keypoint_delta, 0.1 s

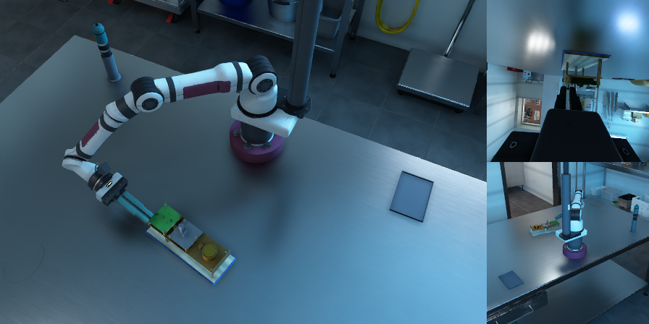R -257 1051 563, 79 32 -52, 56 -1 83, 6. Camera 1128, 0 82 58, 100 0 0

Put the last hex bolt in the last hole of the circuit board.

R500502500503500505497500495
